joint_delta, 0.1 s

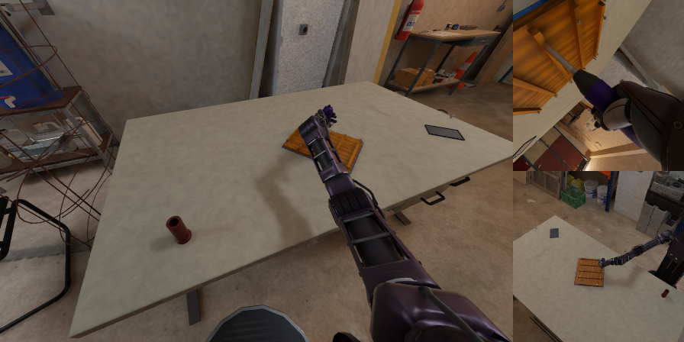R joints 57 19 -24 58 -27 -58 -36, 716 -363 156, 23 -96 -17, 94 27 -19, 0, tips 13 44 99, 19 46 102, 4 29 99, -10 41 102, -22 38 89. Torso joints 551. Base. Head -5 45. Camera 131 -9 514, 70 -6 -71, -9 -100 0

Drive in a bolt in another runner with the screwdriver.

R500500497492495505504500t507519489i498482490m500499499r500500500l501500500 B500500500
